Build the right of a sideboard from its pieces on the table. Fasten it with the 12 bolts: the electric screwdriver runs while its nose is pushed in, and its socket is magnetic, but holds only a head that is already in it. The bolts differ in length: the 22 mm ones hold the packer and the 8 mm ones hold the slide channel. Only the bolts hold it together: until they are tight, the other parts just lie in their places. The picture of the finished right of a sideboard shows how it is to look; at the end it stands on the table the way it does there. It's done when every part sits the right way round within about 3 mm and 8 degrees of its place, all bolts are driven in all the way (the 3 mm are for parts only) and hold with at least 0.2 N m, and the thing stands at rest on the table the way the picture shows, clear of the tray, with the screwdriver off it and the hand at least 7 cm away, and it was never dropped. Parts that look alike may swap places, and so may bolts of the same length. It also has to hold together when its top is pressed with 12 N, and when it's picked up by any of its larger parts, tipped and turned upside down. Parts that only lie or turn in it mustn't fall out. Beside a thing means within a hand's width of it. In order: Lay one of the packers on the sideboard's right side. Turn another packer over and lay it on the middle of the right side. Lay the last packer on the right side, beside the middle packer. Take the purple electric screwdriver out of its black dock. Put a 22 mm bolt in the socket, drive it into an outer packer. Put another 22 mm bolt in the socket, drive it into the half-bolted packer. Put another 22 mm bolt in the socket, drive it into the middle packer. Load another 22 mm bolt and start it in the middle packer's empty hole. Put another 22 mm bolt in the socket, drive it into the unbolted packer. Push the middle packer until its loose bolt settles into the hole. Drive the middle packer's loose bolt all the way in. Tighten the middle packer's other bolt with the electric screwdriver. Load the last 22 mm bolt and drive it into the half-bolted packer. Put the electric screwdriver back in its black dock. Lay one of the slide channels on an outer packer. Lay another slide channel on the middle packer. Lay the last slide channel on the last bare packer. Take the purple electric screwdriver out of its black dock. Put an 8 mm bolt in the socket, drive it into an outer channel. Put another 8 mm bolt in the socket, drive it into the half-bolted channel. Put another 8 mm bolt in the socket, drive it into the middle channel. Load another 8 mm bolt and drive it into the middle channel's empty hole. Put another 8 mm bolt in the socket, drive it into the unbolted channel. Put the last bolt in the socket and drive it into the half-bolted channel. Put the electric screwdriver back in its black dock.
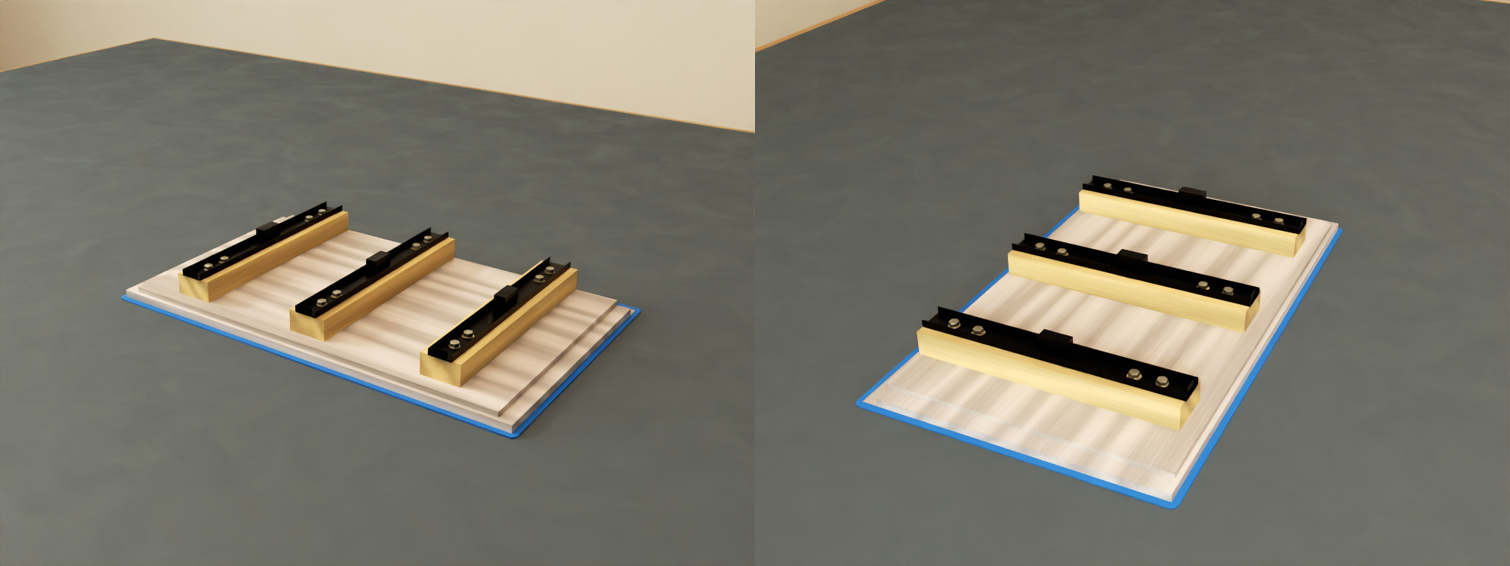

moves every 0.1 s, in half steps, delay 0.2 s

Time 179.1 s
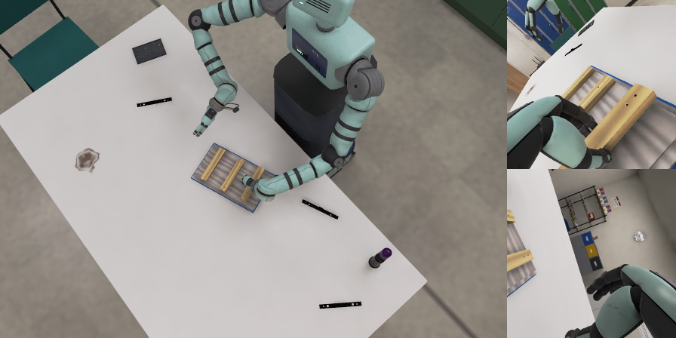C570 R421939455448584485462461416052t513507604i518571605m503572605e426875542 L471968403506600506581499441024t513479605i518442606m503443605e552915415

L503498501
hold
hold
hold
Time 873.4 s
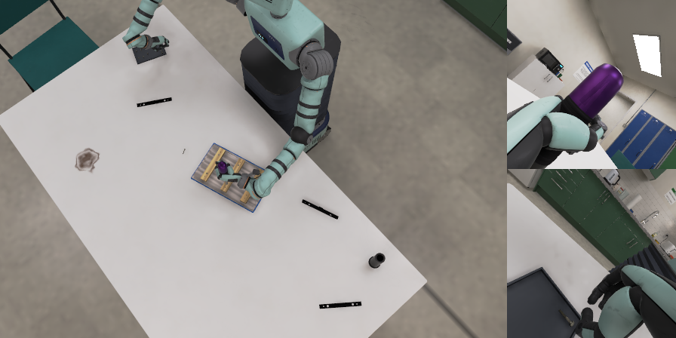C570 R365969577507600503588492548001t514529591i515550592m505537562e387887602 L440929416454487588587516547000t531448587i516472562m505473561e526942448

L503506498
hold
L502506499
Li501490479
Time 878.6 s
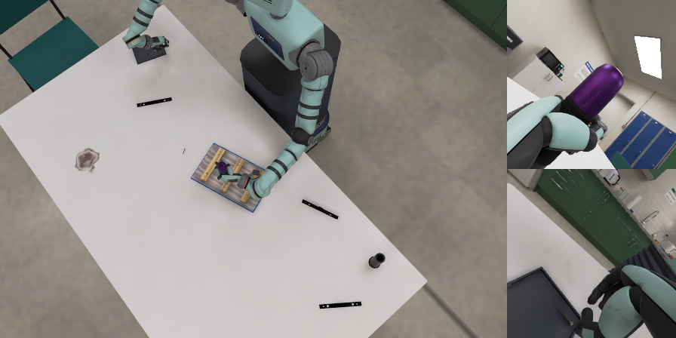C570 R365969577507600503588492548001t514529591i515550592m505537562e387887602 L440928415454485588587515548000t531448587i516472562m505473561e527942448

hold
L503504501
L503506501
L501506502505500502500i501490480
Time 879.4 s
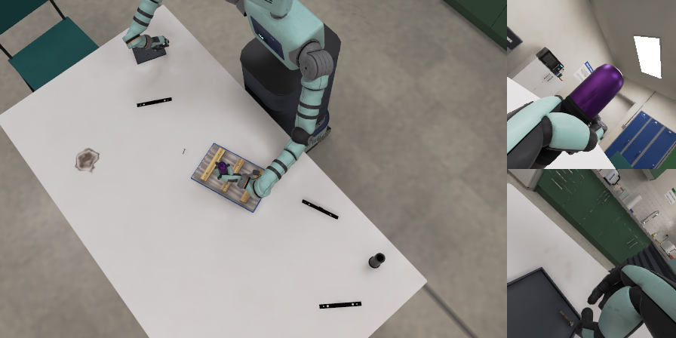C570 R365969577507600503588492548001t514529591i515550592m505537562e387887602 L440929415455485588587515547000t531448587i516472562m505473561e527942448

L501508502
hold
hold
hold
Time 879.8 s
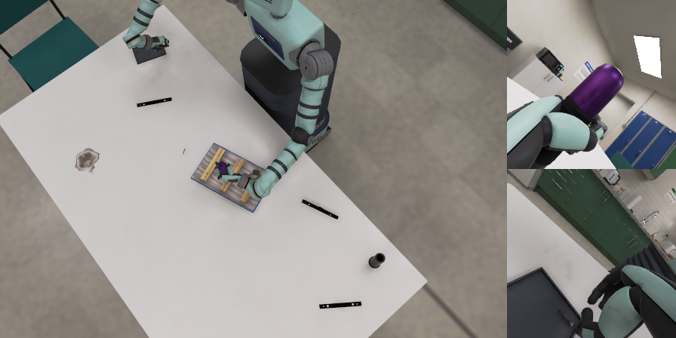C570 R365969577507600503588492548001t514529591i515550592m505537562e387887602 L440929416454485588587515547000t531448587i516472562m505473561e527942448

hold
hold
L503506501
hold
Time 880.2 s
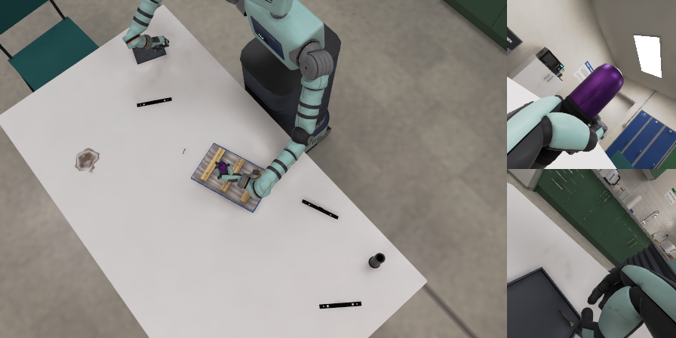C570 R365969577507600503588492548001t514529591i515550592m505537562e387887602 L440929416454486588587515547000t531448587i516472562m505473561e527942448

hold
hold
L503508501
hold
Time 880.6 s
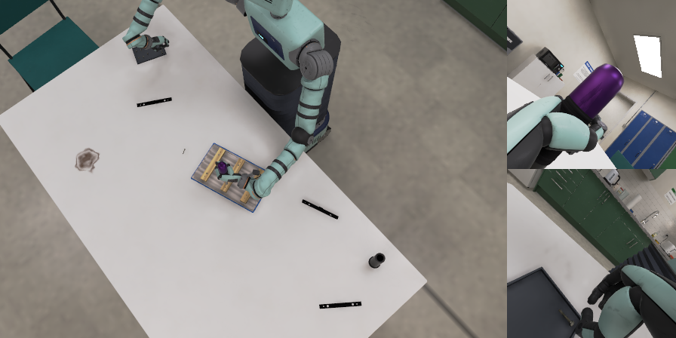C570 R365969577507600503588492548001t515529591i515550592m505537562e387887602 L440929416454486588587515547000t531448587i516472562m505473561e527942448

L502506499
hold
hold
L503508501
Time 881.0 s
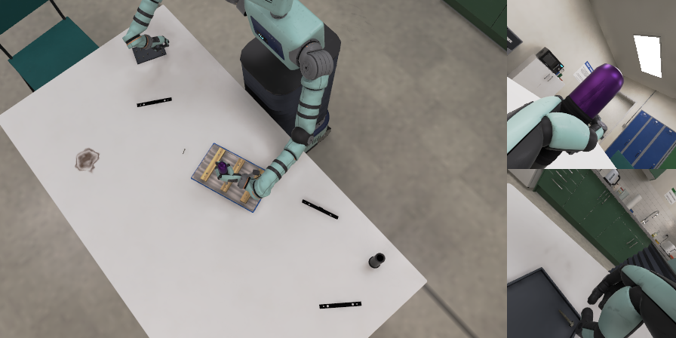C570 R365969577507600503588492548001t515529591i515550592m505537562e387887602 L440929415454486588587515547000t531448587i516472562m505473561e527942447

hold
hold
L501506502
hold
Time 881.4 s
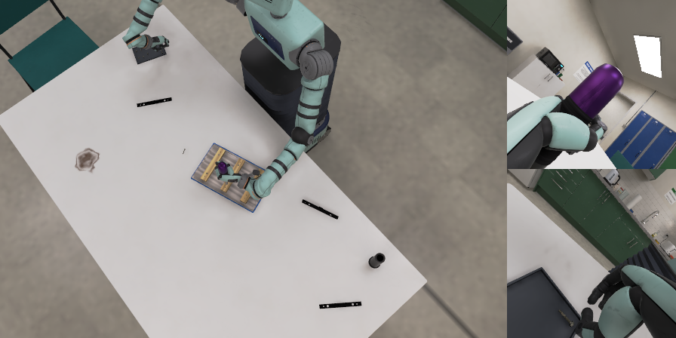C570 R365969577507600503588493548001t514529591i515550592m505537562e387887602 L440929415454486588587515547000t531448587i516472562m505473561e527942447

L503508501
hold
L503506501
hold
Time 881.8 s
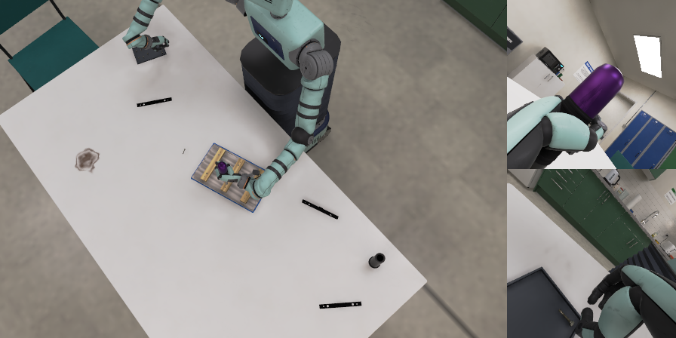C570 R365969577507600503588493548001t514529591i515550592m505537562e387887602 L440929416454486588587515547000t531448587i516472562m505473561e527942448

hold
hold
L503508501
hold
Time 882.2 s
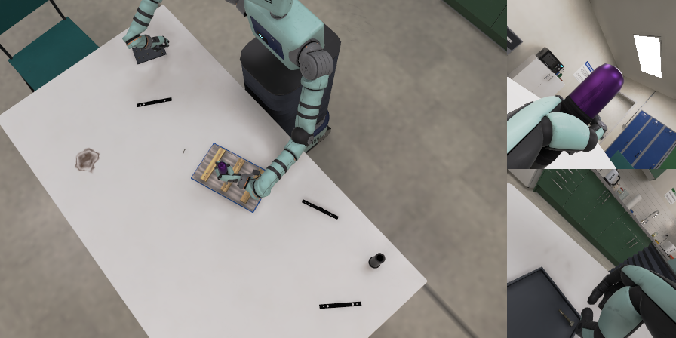C570 R365969577507600503588492548001t514529591i515550592m505537562e387887602 L440929415454486588587515547000t531448587i516472562m505473561e527942448

hold
L502506499
hold
hold
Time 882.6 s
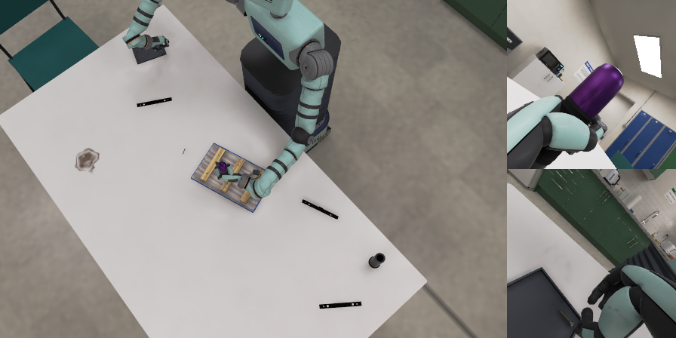C570 R365969577507600503588492548001t514529591i515550592m505537562e387887602 L440929415454486588587515547000t531448587i516472562m505473561e527942447

hold
hold
L501508502
hold
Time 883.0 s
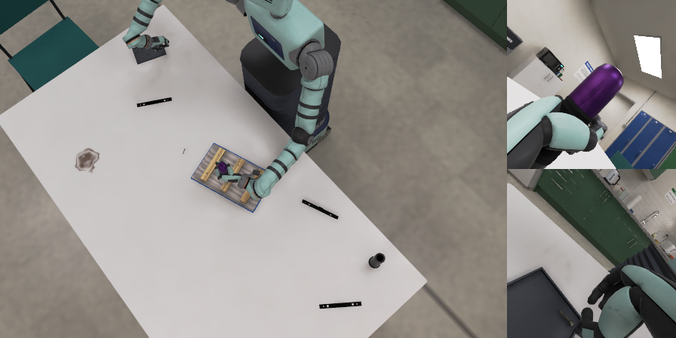C570 R365969577507600503588492548001t514529591i515550592m505537562e387887602 L440929415454485588587515547000t531448587i516472562m505473561e527942447

L503506501
hold
hold
L503508501
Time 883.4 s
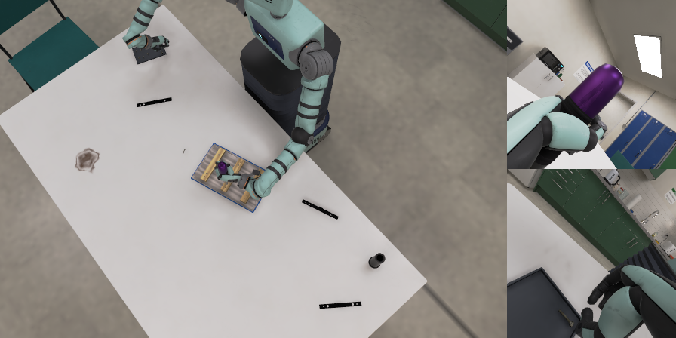C570 R365969577507600503588492548001t514529591i515550592m505537562e387887602 L440929415454486588587515547000t531448587i516472562m505473561e527942447

hold
hold
Li500490479
hold
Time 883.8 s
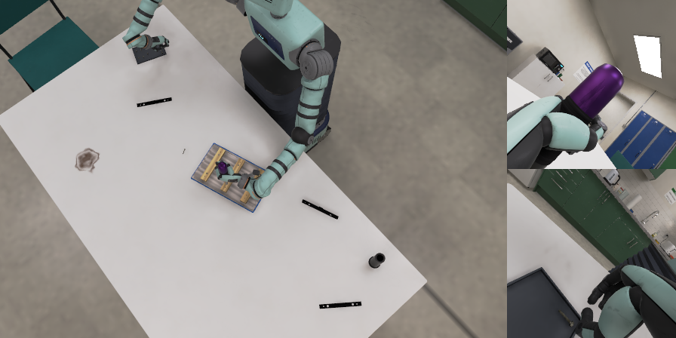C570 R365969577507600503588493548001t514529591i515550592m505537562e387887602 L440929415454486588587515547000t531448587i516472562m505473561e527942447

hold
hold
hold
Li501490479
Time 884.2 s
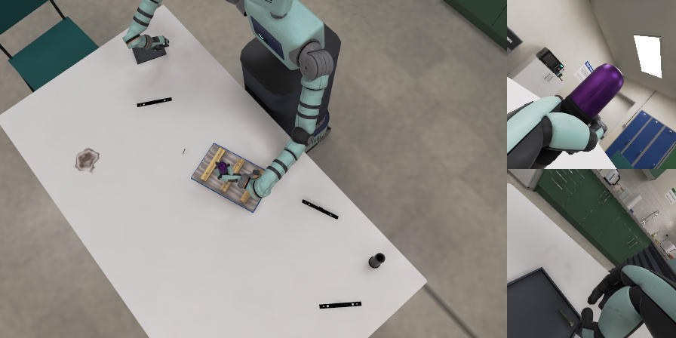C570 R365969577507600503588492548001t514529591i515550592m505537562e387887602 L440929415454486588587515547000t531448587i516472562m505473561e527942447

hold
hold
hold
hold
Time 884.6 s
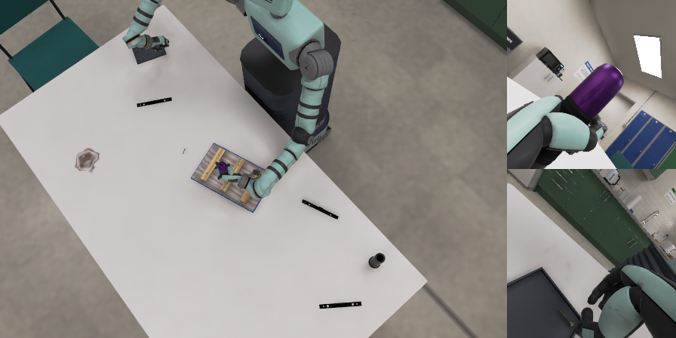C570 R365969577507600503588492548001t514529591i515550592m505537562e387887602 L440929415454486588587515547000t531448587i516472562m505473561e527942447

hold
hold
hold
hold
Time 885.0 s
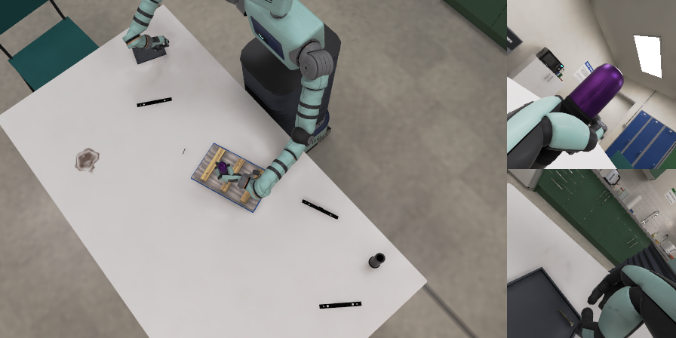C570 R365969577507600503588492548001t514529591i515550592m505537562e387887602 L440929415454486588587515547000t531448587i516472562m505473561e527942447

hold
hold
L501502502
L503496501
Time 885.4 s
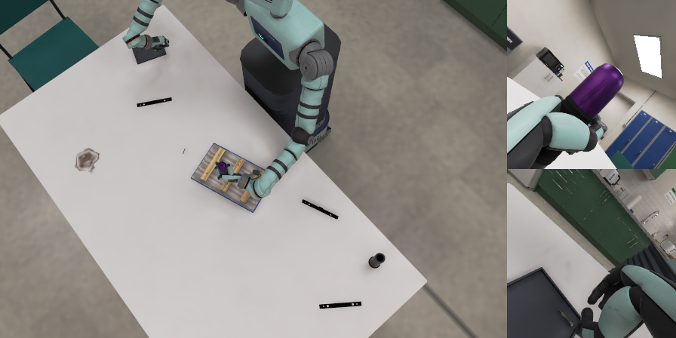C570 R365969577507600503588492548001t514529591i515550592m505537562e387887602 L440929415454486588587515547000t531448587i516472562m505473561e527942447

L503494501i502490479
hold
hold
hold
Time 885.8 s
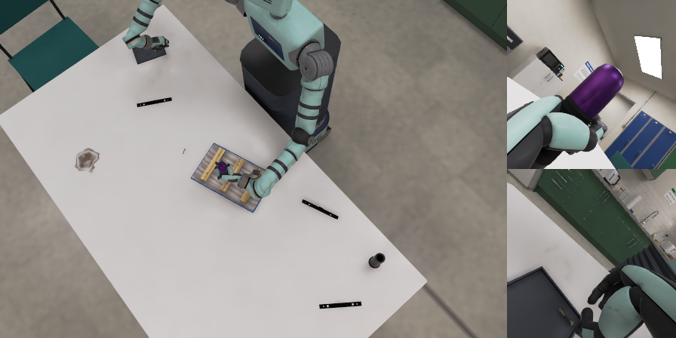C570 R365969577507600503588492548001t514529591i515550592m505537562e387887602 L440928415454485588587515548000t531448587i516472562m505473561e527942448

hold
hold
L501500502
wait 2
Li501490480
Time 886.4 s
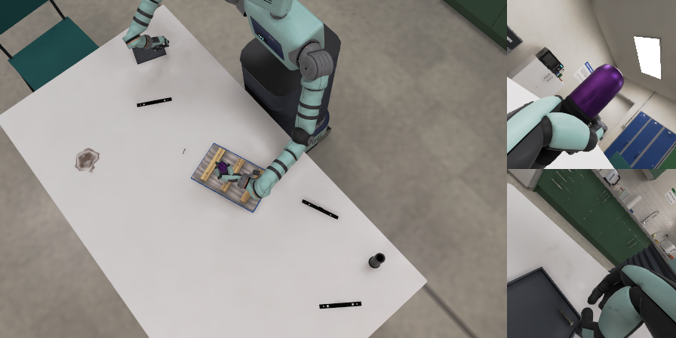C570 R365969577507600503588492548001t514529591i515550592m505537562e387887602 L440928415455484588587515548000t531448587i516472562m505473561e527942448

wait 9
L502502503
L502504503
L501506502
hold
L501504502
L501506502
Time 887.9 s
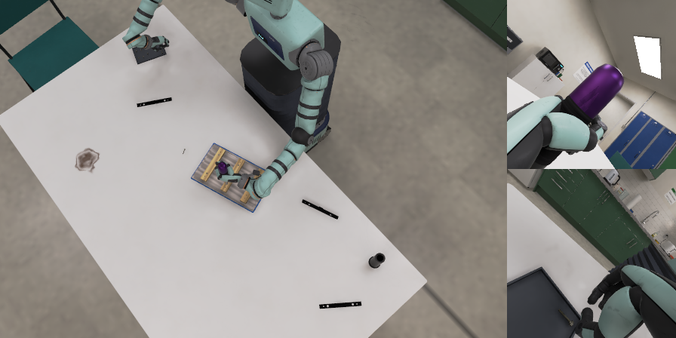C570 R365969577507600503588492548001t514529591i515550592m505537562e387887602 L440929415455485588587515548000t531448587i516472562m505473561e527942448

hold
L501506502505500502500
hold
L503508501
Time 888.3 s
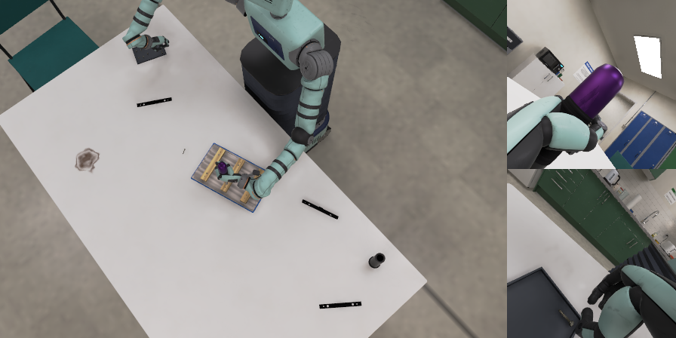C570 R365969577507600503588492548001t514529591i515550592m505537562e387887602 L440929415455485588587515548000t531448587i516472562m505473561e527942448

hold
L503508501507500501500
hold
hold
